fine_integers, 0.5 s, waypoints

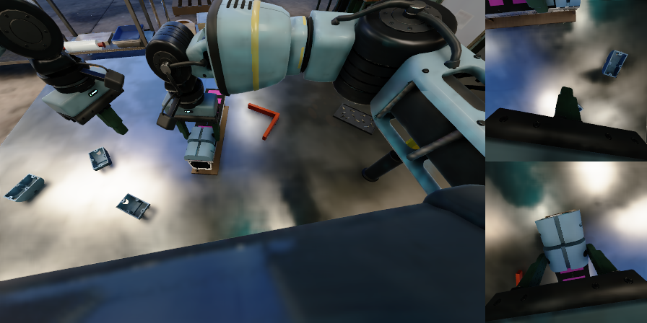R 517 50 866, 1 0 -100, 24 97 0, 76. L 531 240 912, 0 -1 -100, -86 51 -1, 0. Base. Camera 207 -12 1212, 51 -9 -85, -17 -99 0
51729,5022,86576,3787,31090,-35,7586,53052,23965,91241,15464,-27308,155,0,0,0,0

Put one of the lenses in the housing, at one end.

51507,5076,85492,3793,31100,-41,6587,53057,23974,91243,15473,-27305,150,58,0,-1,0
